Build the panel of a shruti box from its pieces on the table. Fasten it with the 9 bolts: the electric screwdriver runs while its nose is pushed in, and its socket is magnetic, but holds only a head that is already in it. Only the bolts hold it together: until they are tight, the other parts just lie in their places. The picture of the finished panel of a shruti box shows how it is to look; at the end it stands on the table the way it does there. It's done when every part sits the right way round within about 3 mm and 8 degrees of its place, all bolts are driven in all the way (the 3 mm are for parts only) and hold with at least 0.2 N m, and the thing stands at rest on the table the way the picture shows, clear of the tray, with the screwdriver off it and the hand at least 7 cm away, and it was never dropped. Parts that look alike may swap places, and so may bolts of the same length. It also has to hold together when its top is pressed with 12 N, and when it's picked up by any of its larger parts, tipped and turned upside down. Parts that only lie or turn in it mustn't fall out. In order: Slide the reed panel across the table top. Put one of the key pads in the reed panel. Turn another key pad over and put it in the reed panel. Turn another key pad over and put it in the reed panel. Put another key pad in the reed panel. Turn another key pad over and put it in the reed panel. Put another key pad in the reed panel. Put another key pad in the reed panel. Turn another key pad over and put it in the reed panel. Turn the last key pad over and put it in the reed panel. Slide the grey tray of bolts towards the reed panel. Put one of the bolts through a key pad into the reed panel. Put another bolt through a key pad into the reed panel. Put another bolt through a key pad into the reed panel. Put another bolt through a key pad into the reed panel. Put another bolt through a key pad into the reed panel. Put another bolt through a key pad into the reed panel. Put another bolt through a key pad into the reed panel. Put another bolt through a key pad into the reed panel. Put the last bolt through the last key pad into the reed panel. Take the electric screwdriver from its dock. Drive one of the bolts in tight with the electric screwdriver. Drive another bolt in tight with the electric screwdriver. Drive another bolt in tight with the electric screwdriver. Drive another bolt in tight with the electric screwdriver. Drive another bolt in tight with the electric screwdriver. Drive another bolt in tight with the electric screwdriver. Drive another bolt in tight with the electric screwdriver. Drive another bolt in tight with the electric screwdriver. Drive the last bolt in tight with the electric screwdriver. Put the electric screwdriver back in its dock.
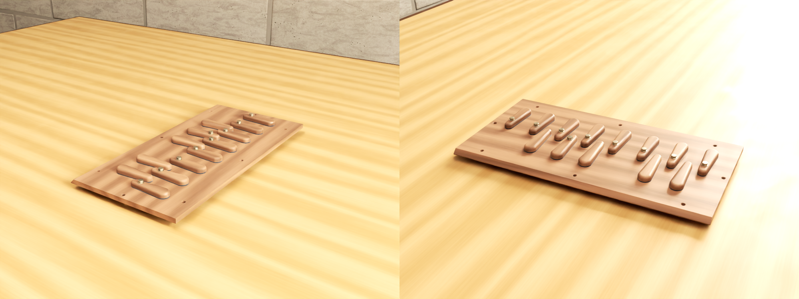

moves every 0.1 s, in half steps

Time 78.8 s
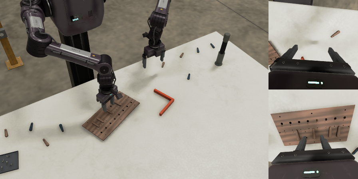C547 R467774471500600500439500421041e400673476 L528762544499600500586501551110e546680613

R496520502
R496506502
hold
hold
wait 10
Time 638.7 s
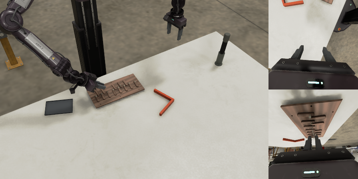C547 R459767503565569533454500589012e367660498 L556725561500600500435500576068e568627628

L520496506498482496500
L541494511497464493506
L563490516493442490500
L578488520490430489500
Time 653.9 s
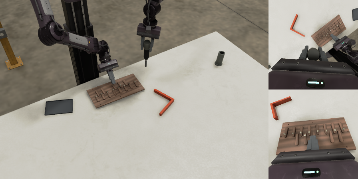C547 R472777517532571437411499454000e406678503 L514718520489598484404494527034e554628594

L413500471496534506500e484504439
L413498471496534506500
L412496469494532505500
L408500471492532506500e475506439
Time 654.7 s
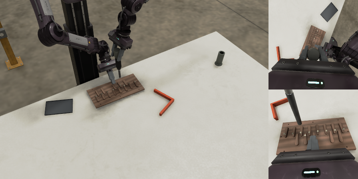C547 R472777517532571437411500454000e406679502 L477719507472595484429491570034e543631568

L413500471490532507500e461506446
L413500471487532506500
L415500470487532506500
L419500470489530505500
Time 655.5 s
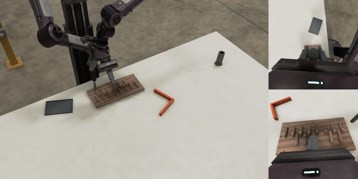C547 R471776517533571437411500454000e406680502 L445725495458590485465499593034e528637551

L496536502500500500500
L500528504
L499512503
hold
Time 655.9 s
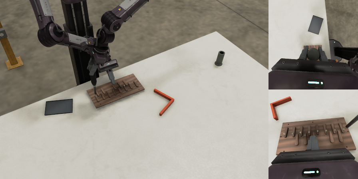C547 R471777517533571437411500454000e406680502 L445732495458590485465499593034e526641550

hold
hold
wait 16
R497502504
R495508504
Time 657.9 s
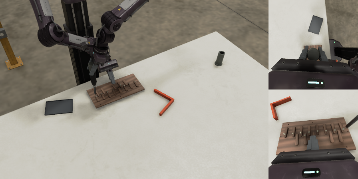C547 R471777517533571437411500454000e406680502 L445732495458590485464499593034e526640550

R497510504
R499508503
R499506503
R499506503
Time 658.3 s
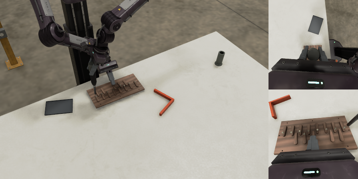C547 R471779517533571437411500454000e406680503 L445732495458590485465499593034e526640550

R498506501
R498508501 L501498502
R498508501500498500500
hold
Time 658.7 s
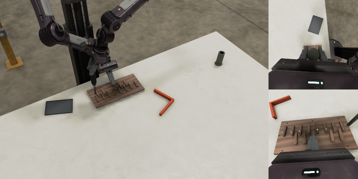C547 R471779517533570437411500454000e407680503 L445732495458590485465499594034e526640550

R498506501
hold
hold
L499496503
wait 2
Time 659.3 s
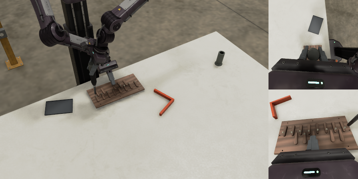C547 R471779518533570437412500453000e407680503 L445732495458590485464499593034e526641550

Re504498503
hold
hold
R498508501
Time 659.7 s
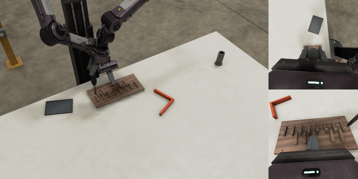C547 R471779518533570437412500453000e408679503 L445732495458590485464499593034e526640550

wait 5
R496506502
hold
hold
R497508499
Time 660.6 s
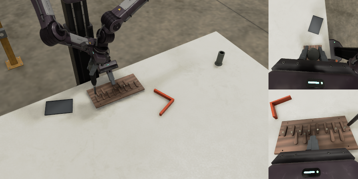C547 R471779518533570437412500453000e408679503 L445732495458590485465499593034e526640550

hold
hold
hold
hold
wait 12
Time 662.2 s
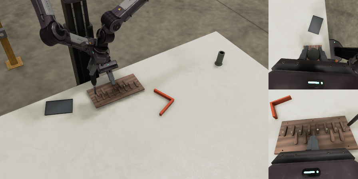C547 R471779518534570437412500453000e408679503 L445732495458590485465499593034e526640550

hold
hold
hold
hold
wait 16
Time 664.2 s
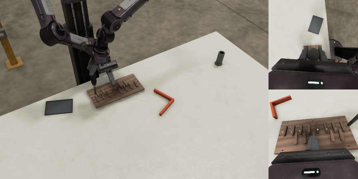C547 R471779518534570437412500453000e408679503 L445732495458590485464499593034e526640550

L501500502
L503506501
L504512503
L501512502
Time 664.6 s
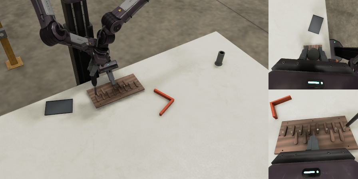C547 R471779518534570437412500453000e408679503 L445734495458590485465499593034e526641550

L501508502
L501504502
L501502502
hold
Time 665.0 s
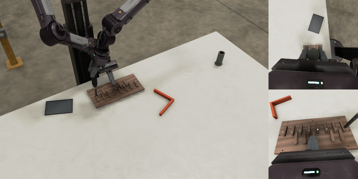C547 R471779518534570437412500453000e408679503 L446735495458590485464499593034e526642551

hold
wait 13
L498500501
hold
hold
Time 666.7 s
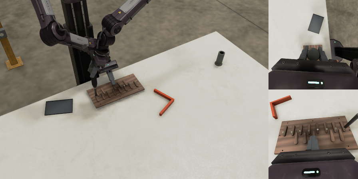C547 R471779518534570437412500453000e408679503 L445736495458590485465499593034e525643550

L501500502
hold
hold
L499498503
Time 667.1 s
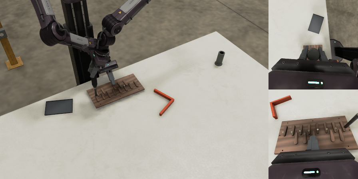C547 R471779518534570437412500453000e408679503 L445736495458590485464499593034e525643551

hold
hold
hold
hold
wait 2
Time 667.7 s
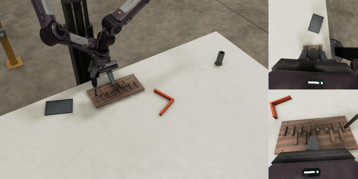C547 R471779518534570437412500453000e408679503 L445736495458590485464499593034e525643550

hold
hold
hold
hold
hold
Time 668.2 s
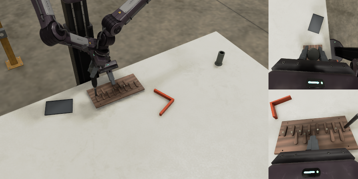C547 R471779518534570437412500453000e408679503 L445736495458590485464499593034e525643550

hold
L500502500
L498506501
L499510503
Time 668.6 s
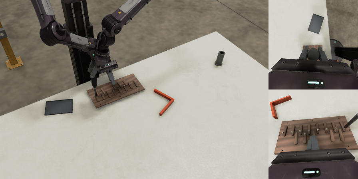C547 R471779518534570437412500453000e408679503 L445736495458590485465499593034e525643550

L500508500
hold
L499506503
L499508503
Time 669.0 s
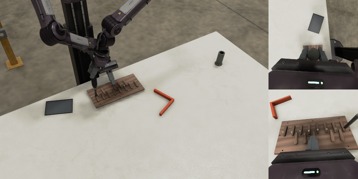C547 R471779518533570437412500453000e408679504 L445737495459590485464499593034e525643550

hold
hold
hold
L501508502
